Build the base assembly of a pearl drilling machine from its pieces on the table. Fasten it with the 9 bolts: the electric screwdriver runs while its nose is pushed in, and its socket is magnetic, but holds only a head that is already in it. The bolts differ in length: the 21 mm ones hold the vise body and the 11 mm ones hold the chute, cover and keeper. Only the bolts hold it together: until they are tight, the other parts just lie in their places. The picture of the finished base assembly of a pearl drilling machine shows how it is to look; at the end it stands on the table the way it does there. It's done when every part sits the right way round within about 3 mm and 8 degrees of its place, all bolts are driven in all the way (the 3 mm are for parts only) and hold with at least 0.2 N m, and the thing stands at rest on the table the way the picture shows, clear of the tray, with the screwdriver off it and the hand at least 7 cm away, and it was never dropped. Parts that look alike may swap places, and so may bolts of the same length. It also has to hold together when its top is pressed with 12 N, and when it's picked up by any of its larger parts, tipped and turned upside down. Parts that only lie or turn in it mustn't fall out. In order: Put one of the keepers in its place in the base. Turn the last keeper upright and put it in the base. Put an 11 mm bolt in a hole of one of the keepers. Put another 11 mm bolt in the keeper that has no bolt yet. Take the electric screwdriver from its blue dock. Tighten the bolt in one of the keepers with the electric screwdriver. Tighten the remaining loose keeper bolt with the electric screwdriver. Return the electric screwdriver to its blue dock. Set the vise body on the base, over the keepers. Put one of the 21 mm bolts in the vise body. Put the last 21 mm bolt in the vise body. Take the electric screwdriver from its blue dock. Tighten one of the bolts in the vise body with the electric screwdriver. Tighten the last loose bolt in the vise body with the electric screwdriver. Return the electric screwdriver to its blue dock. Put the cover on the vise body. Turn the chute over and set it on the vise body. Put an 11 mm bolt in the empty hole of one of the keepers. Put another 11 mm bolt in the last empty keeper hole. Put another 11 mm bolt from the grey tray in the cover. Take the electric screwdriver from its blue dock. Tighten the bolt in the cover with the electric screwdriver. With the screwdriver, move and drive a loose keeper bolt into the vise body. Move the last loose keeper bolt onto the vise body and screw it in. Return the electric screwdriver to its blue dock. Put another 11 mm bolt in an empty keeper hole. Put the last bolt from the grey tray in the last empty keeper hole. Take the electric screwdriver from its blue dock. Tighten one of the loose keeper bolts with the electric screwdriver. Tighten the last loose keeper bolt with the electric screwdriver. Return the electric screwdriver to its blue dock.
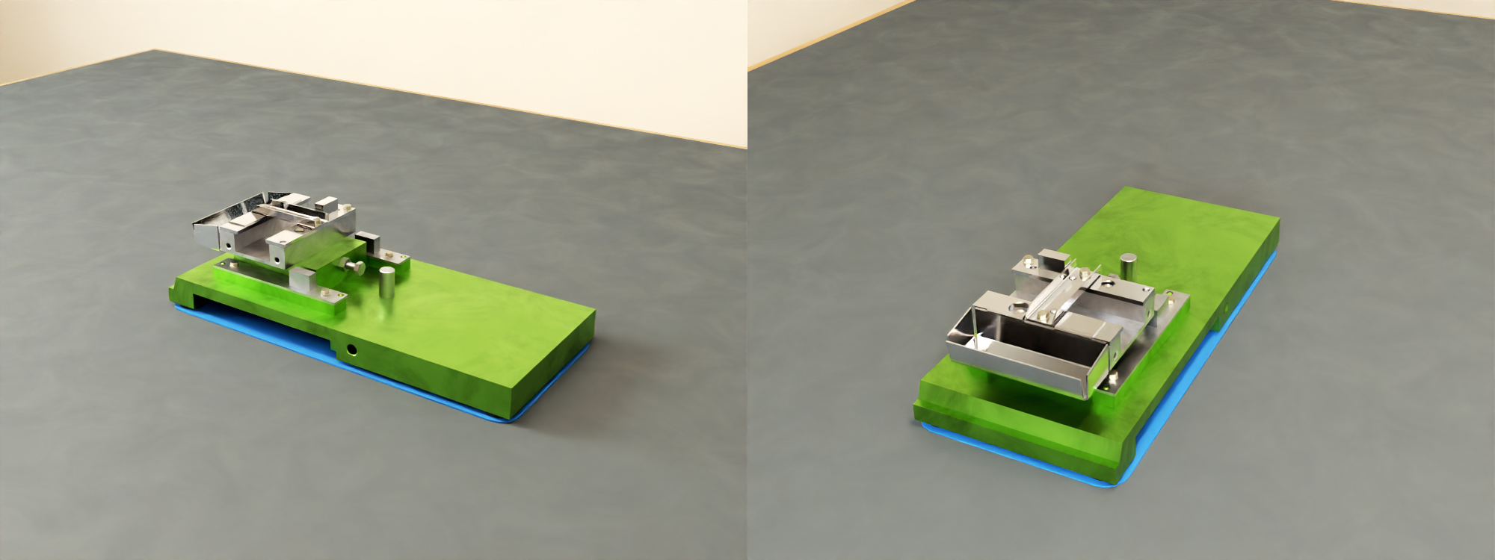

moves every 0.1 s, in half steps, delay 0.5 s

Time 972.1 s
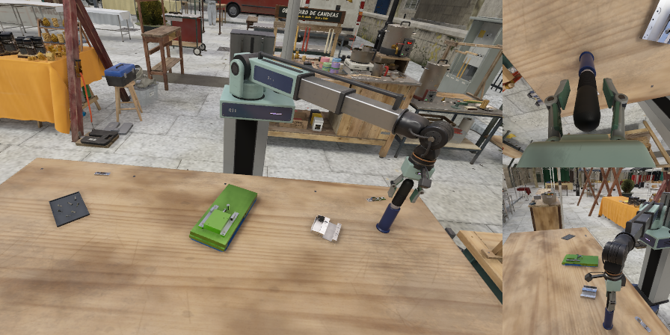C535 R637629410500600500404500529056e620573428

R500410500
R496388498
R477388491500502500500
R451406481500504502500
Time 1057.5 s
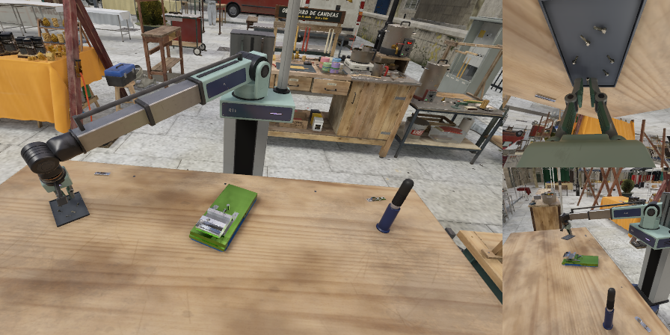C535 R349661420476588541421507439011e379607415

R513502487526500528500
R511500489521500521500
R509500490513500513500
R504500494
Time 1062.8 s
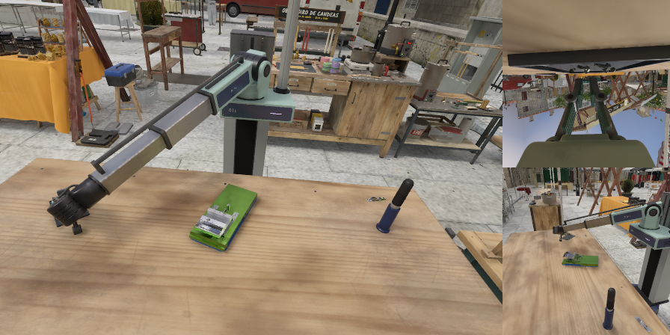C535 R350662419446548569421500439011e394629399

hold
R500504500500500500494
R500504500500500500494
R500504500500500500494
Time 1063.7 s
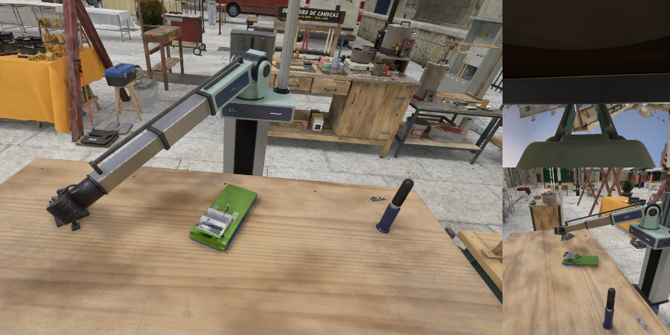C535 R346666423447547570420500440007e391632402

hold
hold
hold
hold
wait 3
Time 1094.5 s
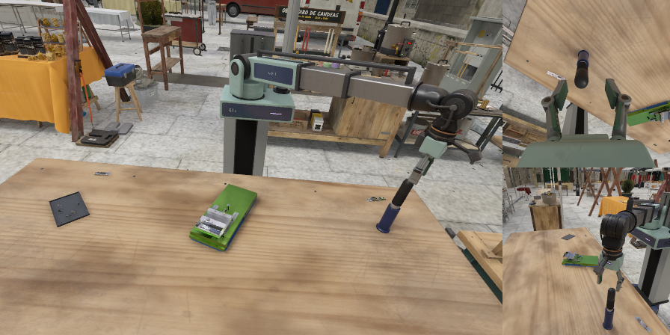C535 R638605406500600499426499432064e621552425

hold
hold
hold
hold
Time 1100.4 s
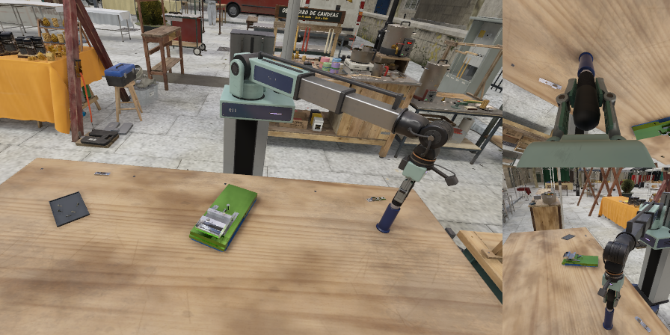C535 R637629410500600499427500432032e621572429

R492368500
R482364499
R452386493
R415418489
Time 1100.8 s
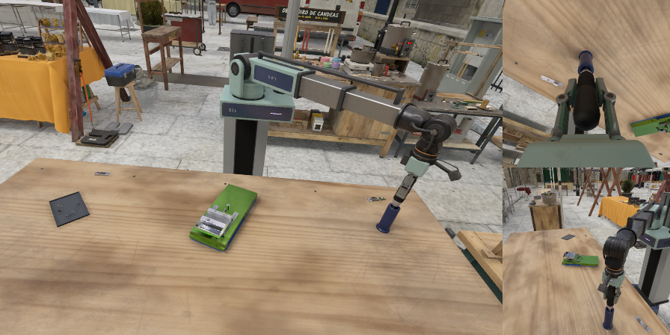C535 R637623410500600499427500432032e620568429

R381452485
R359472482
R353482481
R351486483
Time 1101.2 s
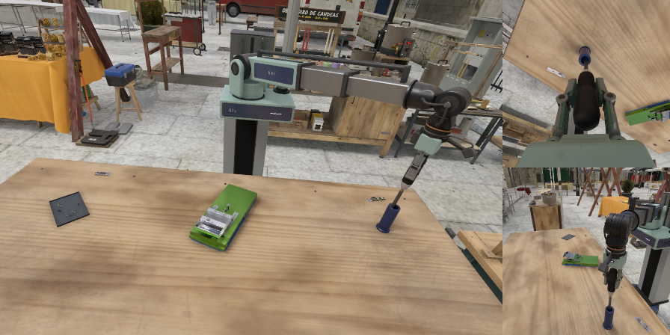C535 R635603410500600499427500432032e620552428

R351490485
R350494487
R351496485
R353498483
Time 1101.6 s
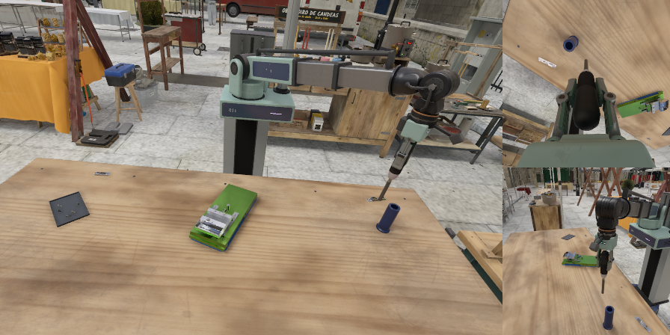C535 R617594407500600499427500432032e605543427

R353500481
R351500481498500500500
R351502481
R349504481
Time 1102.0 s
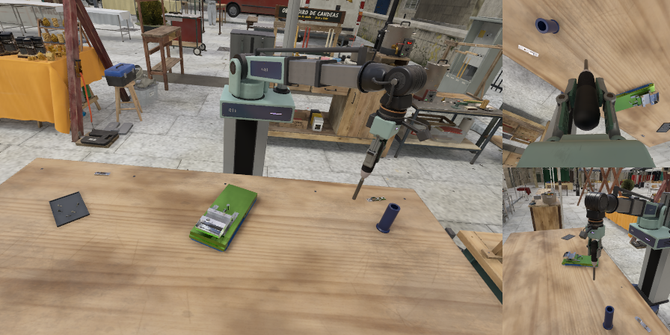C535 R594593405500600500427500432032e584542426

R349506481
R347506481
R347508481500500500500
R347510479
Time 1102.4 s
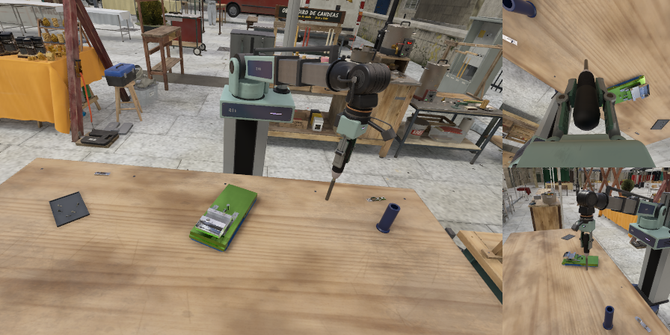C535 R570593402501600499427500431032e563542425

R349512479
R349514479
R351516481
R353518481
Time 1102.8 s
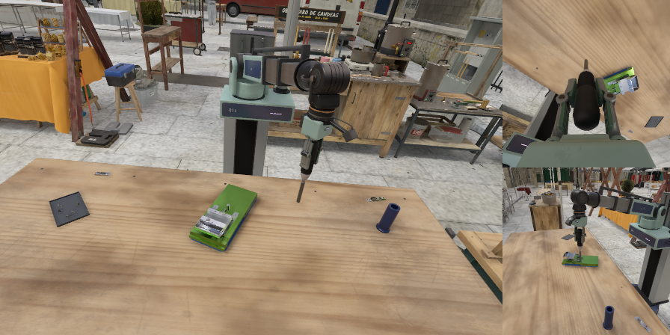C535 R546594399501600499427500431032e542543424

R355520481
R357524482
R367526482498500500500
R381528487
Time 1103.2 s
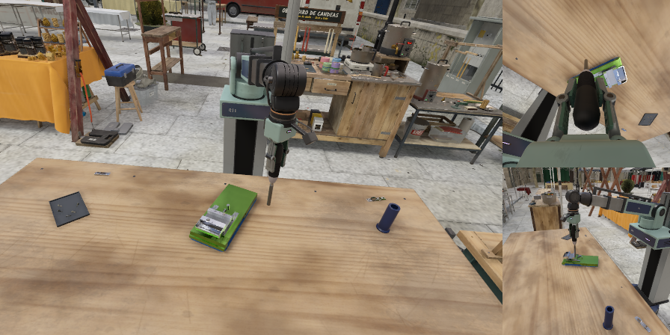C535 R522597396502600499427500431032e521545421

R400532490
R420536493
R444534493
R466532494
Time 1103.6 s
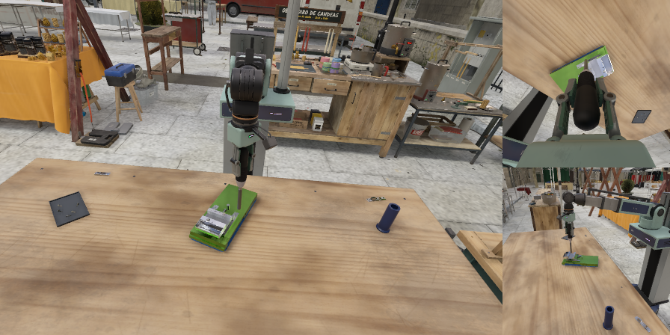C535 R499600393502600499427500431032e502548419

R484524497
hold
hold
hold
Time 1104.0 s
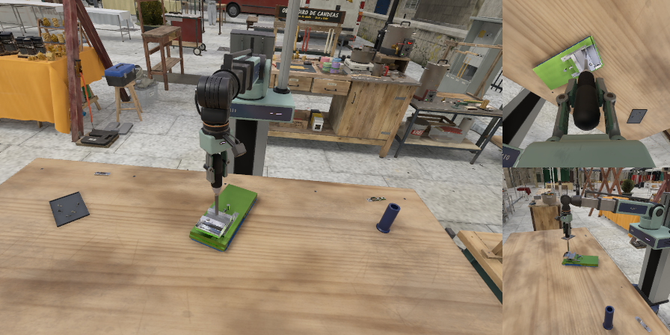C535 R483606391502600498427500431032e487552417

hold
hold
hold
hold
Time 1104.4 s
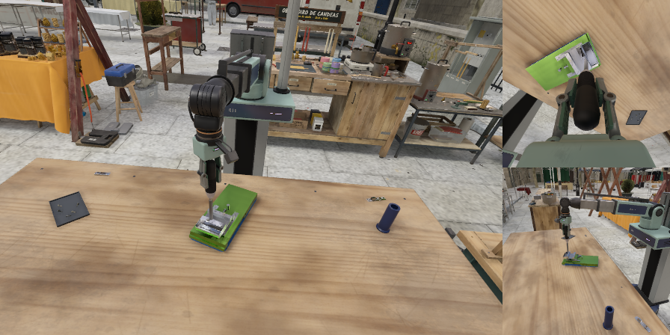C535 R480610391502600498427500431032e483556416

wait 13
R496500504
R489504509
R485510513
R485516513
R490518507
R496512502
R498506498
R498500498
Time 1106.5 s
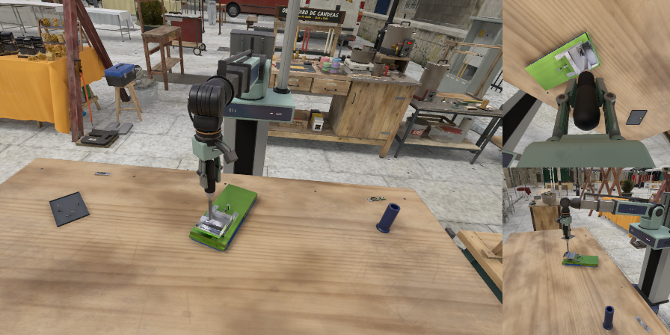C535 R479610392502600498427500431032e483556417

R494502498
R494502502
R494502504
R498502506
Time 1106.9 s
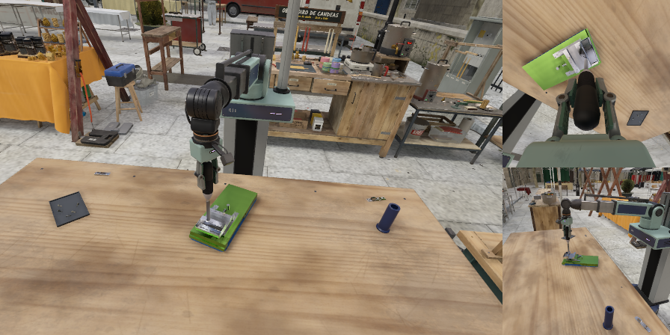C535 R478612393502600498427500431032e481559418

R502502506
R506502504
R506502500
R506502496
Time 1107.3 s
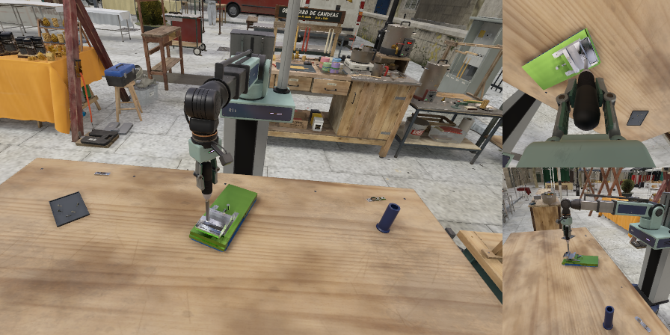C535 R477612393502600498427500431032e481558418

hold
R500502494
hold
R496498498
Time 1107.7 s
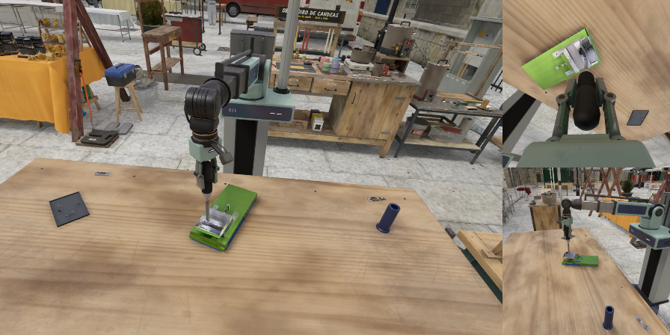C535 R477612393502600497427500431032e481559419

R496496500
R498496502
hold
hold
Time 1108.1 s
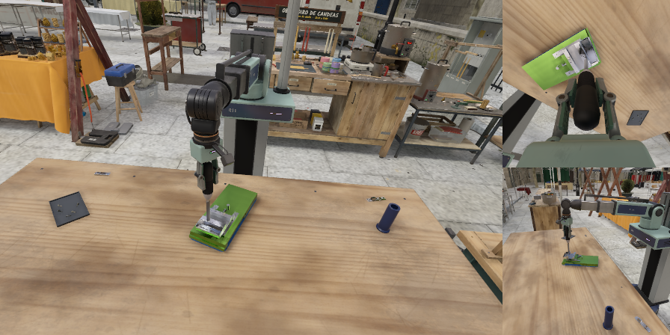C535 R478613393502600498427500431032e481559418

R500498502
hold
hold
hold
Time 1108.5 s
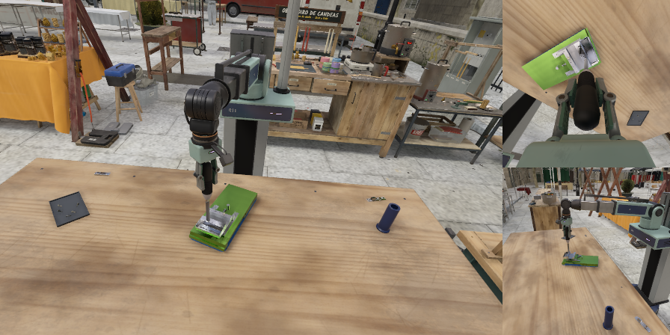C535 R477613393502600498427500431032e481559418

hold
hold
hold
R500500500
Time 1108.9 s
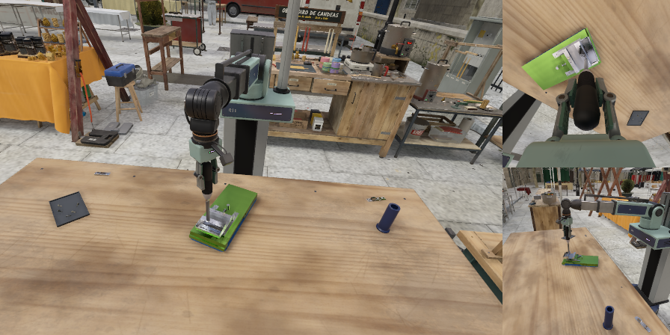C535 R477613393502600498427500431032e481559418

R500506500
R500510500
R500510500
R500512500
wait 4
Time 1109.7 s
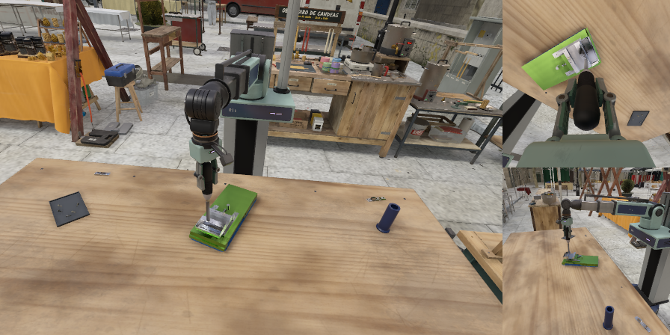C535 R477613393502600498427500431032e481559418

R498508500
hold
hold
R500508500
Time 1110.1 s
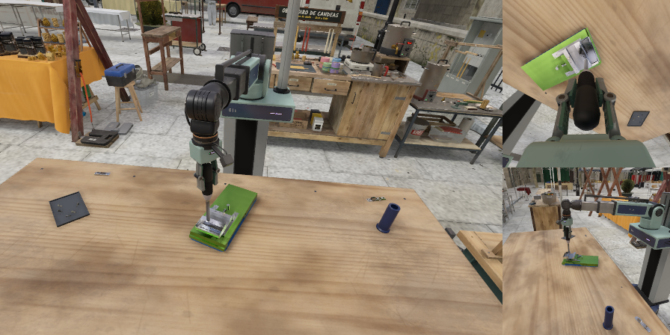C535 R477614393502600498427500431032e481560418

hold
R500510500
hold
hold
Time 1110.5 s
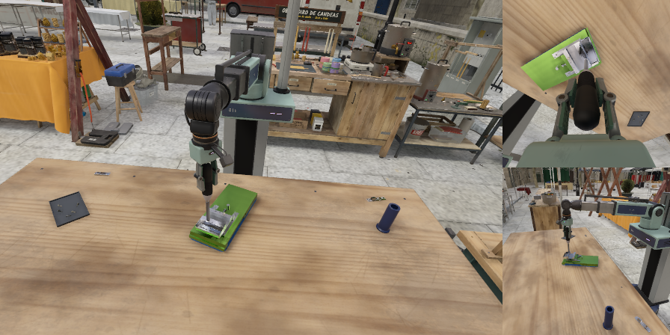C535 R477614393502600498427500431032e481560418

hold
hold
R500510500
hold
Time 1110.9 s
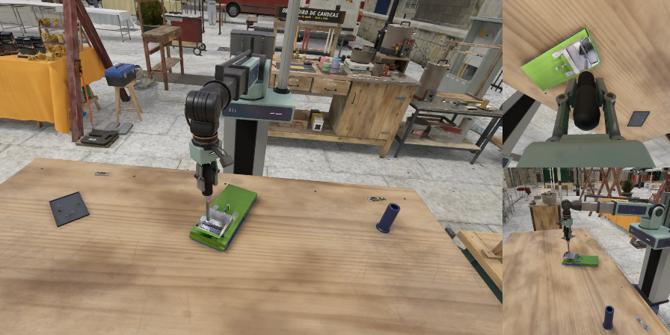C535 R477614393502600498427500431032e481560419

hold
hold
hold
hold
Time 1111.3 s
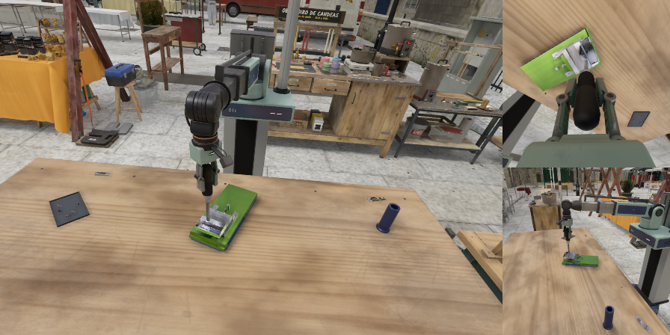C535 R477615393502600498427500431032e481560419

hold
R498510498
hold
hold
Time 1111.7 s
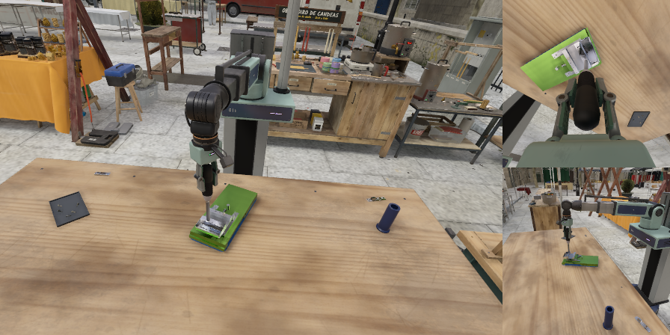C535 R477615393502600498427500431032e481561419

hold
R500508500
R500510500
hold
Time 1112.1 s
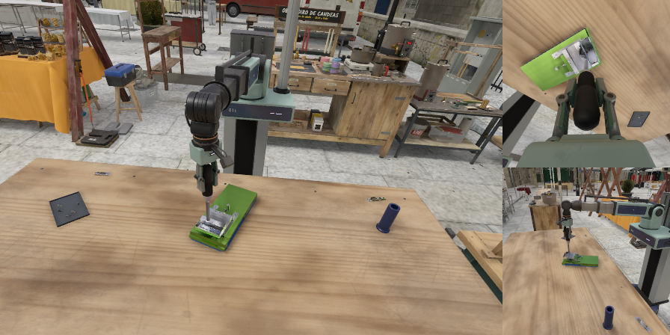C535 R477615393502600498427500431032e481561418

hold
hold
hold
hold
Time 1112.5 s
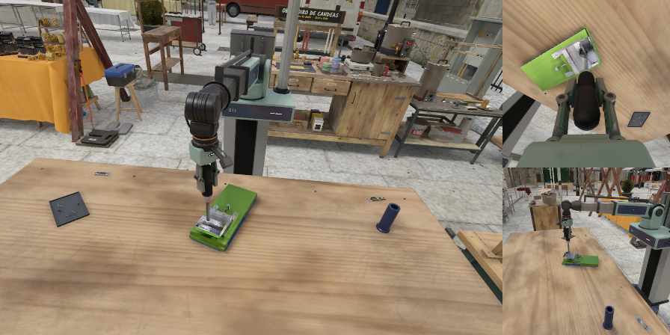C535 R477615393502600498427500431032e481561418

R500510500
hold
hold
hold
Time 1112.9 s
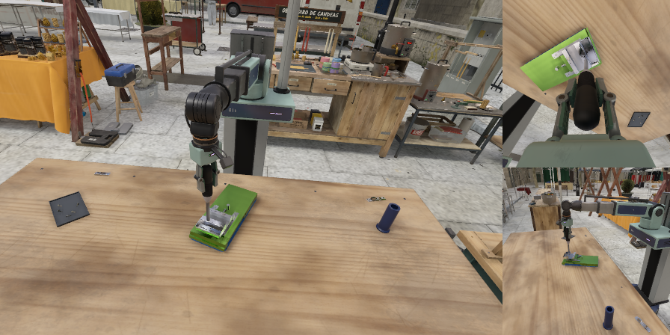C535 R477615393502600498427500431032e481561418

hold
R498510500
hold
hold
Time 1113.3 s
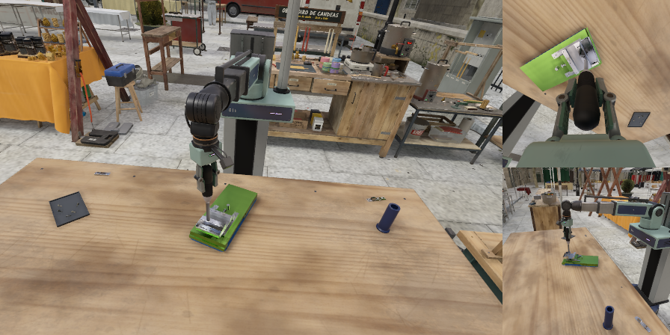C535 R477615393502600498427500431032e481561418

R500510500
hold
hold
hold
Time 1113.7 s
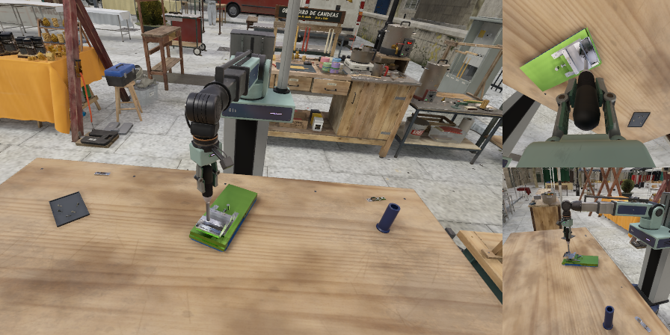C535 R477616393502600498427500431032e481561419

hold
hold
hold
hold
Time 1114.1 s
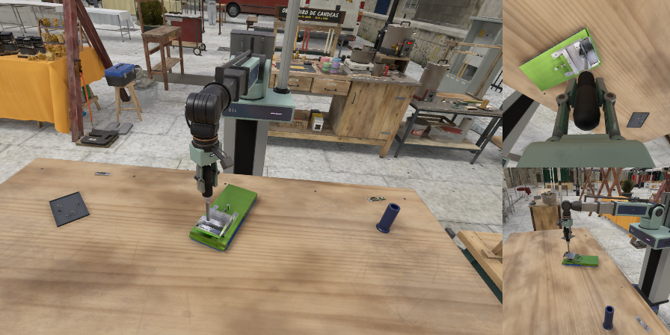C535 R477616393502600498428500431032e481561419

hold
hold
hold
hold
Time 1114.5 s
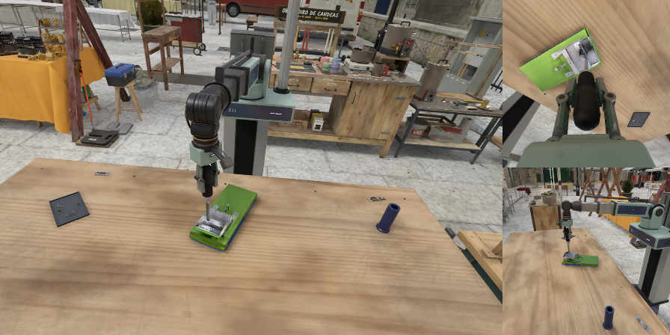C535 R477616393502600498427500431032e481561419

hold
hold
hold
hold
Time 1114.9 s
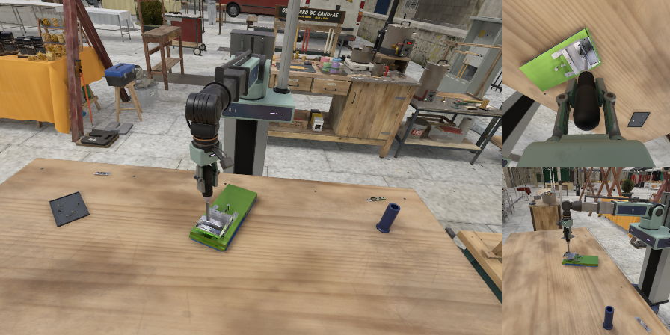C535 R477616393502600498427500431032e481561419

hold
R500504498
R500492498
R506474500
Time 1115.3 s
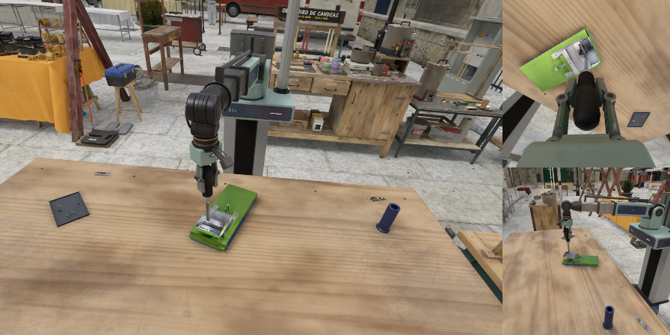C535 R477616393502600498427500431032e481561419

R518456505
R539448512
R561450522
R569470524
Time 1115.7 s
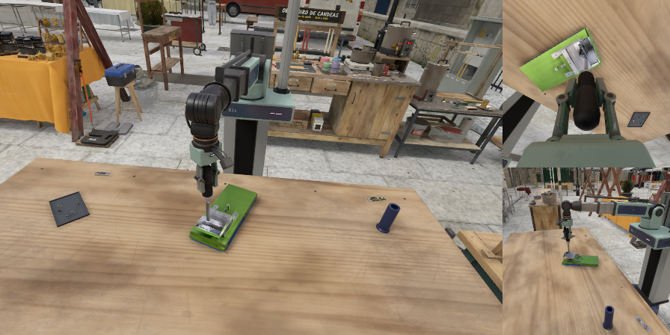C535 R477616393502600498427500431032e481561419

R567488524
R551504519
R531514512
R514516505
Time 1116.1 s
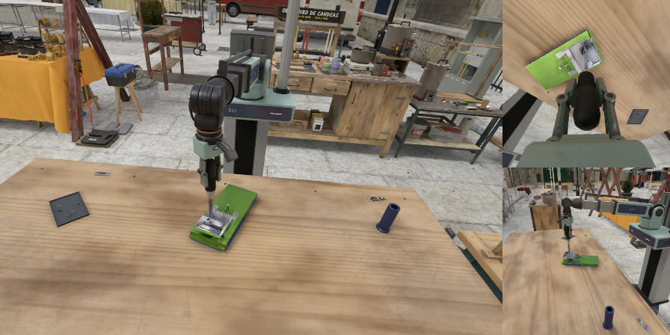C535 R481609394502600498427500431032e483557419

hold
hold
hold
hold
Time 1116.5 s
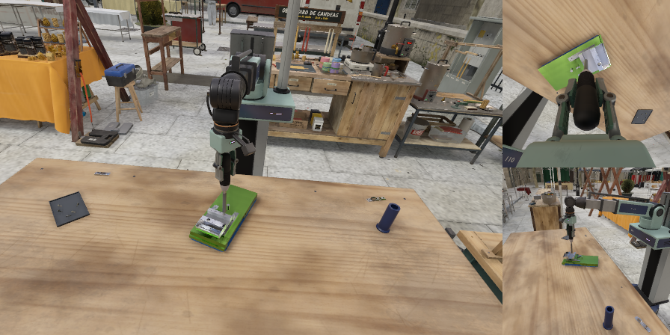C535 R491608398502600498427500431032e493555423

hold
hold
hold
hold
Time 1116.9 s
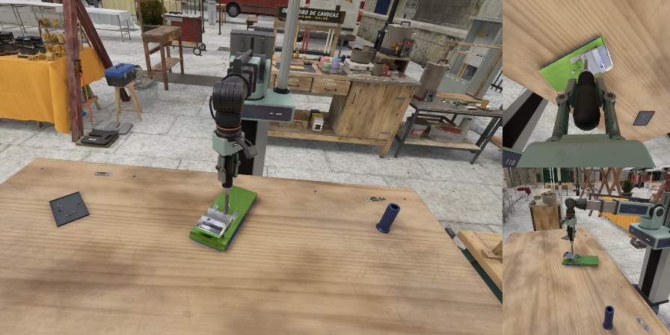C535 R492609398502600498427500431032e493556423

hold
hold
hold
hold
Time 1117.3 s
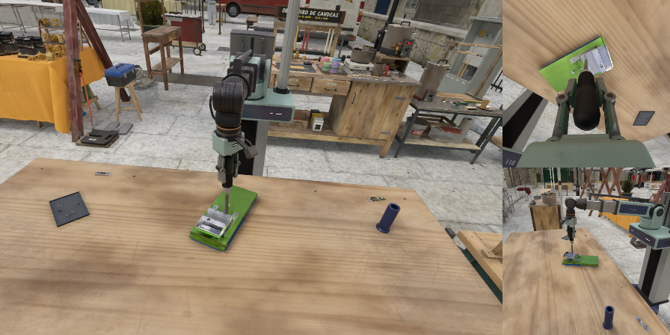C535 R492609398502600498427500431032e493556423

hold
hold
R498500506
R491506514
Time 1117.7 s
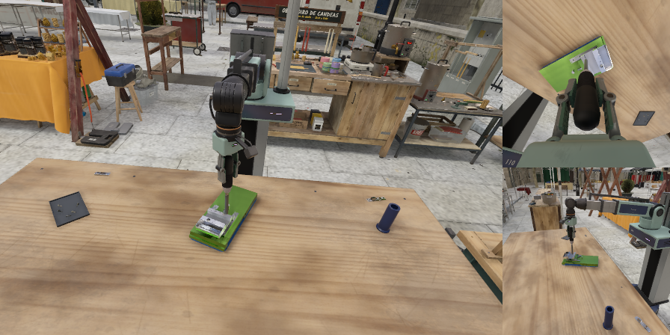C535 R492609398502600498427500431032e493556423

R487512517
R487520517
R489518511
R492512508
R496506506
R500502506
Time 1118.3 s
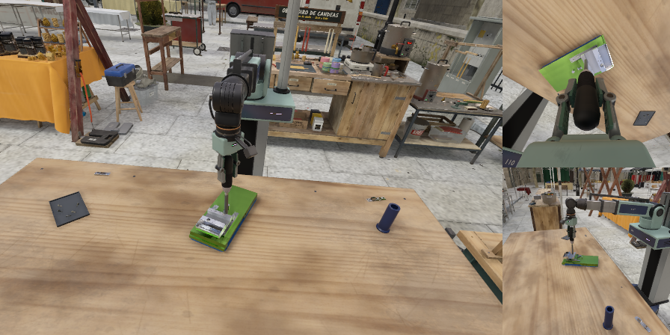C535 R491610399502600498427500431032e493556424

R502502506
R506502502
R506502500
R504502496
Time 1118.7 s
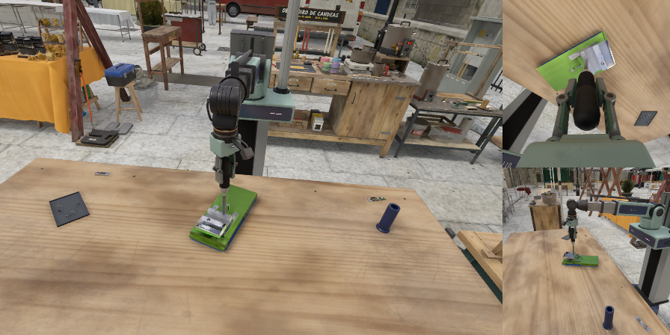C535 R489613401502600498427500431032e491559426

R500502494
R496502494
R494502494
R494502498
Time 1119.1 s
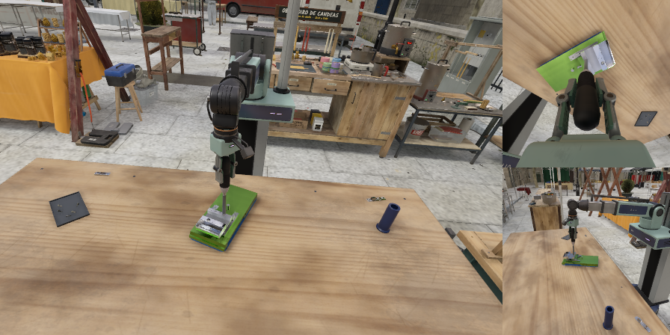C535 R490613401502600497427499431032e491559427

R494502500
R496502502
R498502504
R500502504
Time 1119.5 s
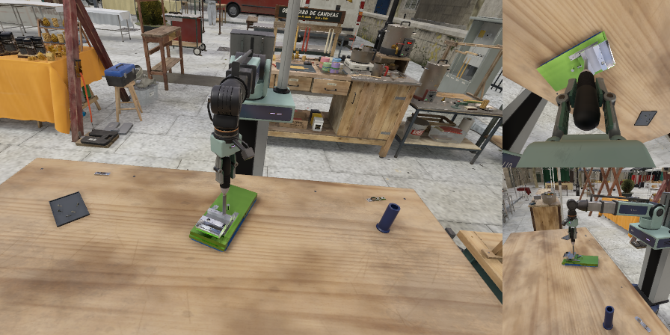C535 R490613401502600498427500431032e492559426

R502502502
R502502500
hold
R500502498
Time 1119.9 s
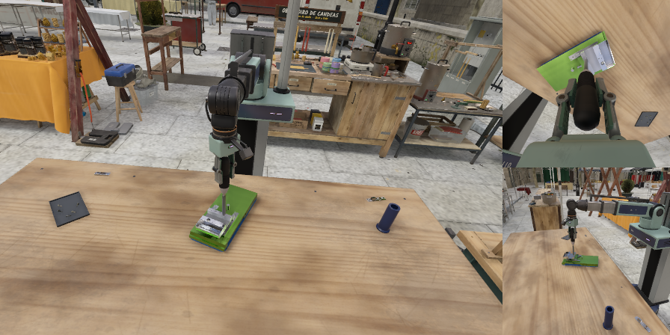C535 R489613400503600498427501431032e491559426

hold
hold
hold
hold
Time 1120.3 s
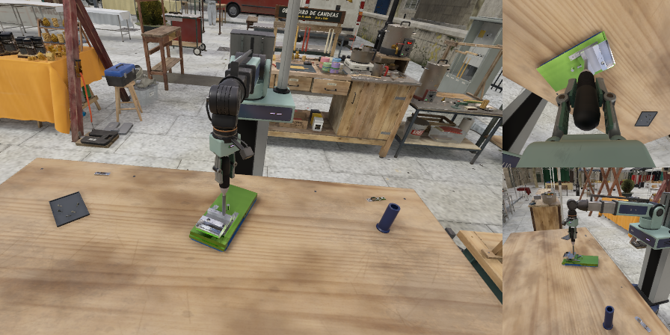C535 R489613401502600497427500431032e491559427

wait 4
R500506500
R500510500
hold
R500508500
R500508500
hold
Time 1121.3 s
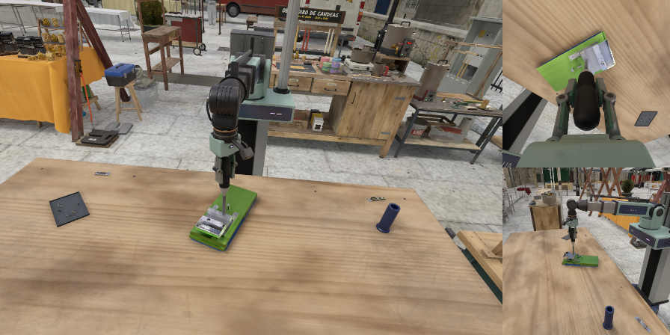C535 R489613401502600498427500431032e491559426

hold
R500508498
hold
R500508498
